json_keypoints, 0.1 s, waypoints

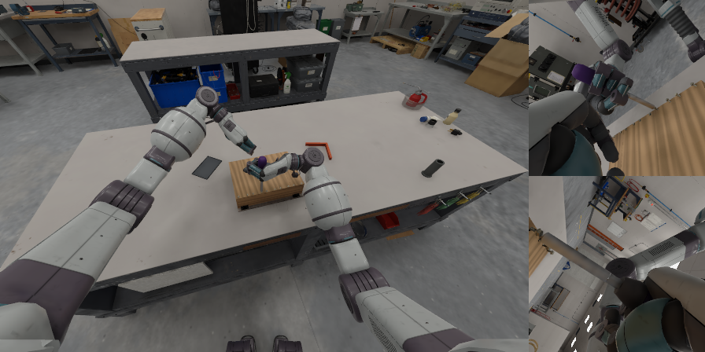R 651 73 234, 45 89 7, -89 44 11, 0, tips 48 77 128, 30 51 81, 7 50 80. L 751 68 194, 16 -43 -89, 77 62 -16, 1, tips 24 -43 133, 27 -74 135, 9 -54 93. Base. Head 0 50. Camera 174 0 713, 64 0 -77, 0 -100 0
{"right": {"points": [596.8, -34.0, 225.2, 659.8, 68.4, 232.7, 642.0, 77.2, 234.9], "thumb": [47.6, 77.0, 127.8], "index": [29.8, 50.8, 80.7], "middle": [7.3, 49.9, 80.3]}, "left": {"points": [731.8, 118.9, 300.9, 758.9, 74.4, 192.3, 742.7, 61.3, 195.6], "thumb": [24.4, -42.6, 133.3], "index": [26.7, -73.5, 135.4], "middle": [8.7, -54.4, 93.1]}, "base": [0.0, 0.0, 0.000], "head": [-0.001, 0.874]}

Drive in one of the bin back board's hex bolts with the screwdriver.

{"right": {"points": [596.7, -34.6, 226.3, 659.8, 67.8, 233.1, 642.0, 76.6, 235.3], "thumb": [46.5, 78.5, 127.0], "index": [31.7, 57.8, 72.7], "middle": [7.9, 53.0, 76.1]}, "left": {"points": [731.4, 118.6, 301.2, 759.0, 73.9, 192.8, 742.8, 60.6, 196.3], "thumb": [23.5, -43.2, 132.7], "index": [26.6, -73.0, 134.9], "middle": [8.7, -53.9, 93.0]}, "base": [0.1, -0.2, 0.000], "head": [-0.007, 0.868]}
